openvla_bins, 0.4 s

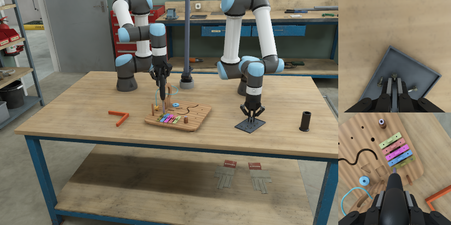R -42 -166 1589, 6 89 45, -81 30 -50, 30. L 435 30 1575, 5 88 46, 96 9 -27, 6. Camera 796, -5 -89 -46

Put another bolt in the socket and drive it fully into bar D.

128 129 128 128 128 128 61 128 128 128 128 128 128 0
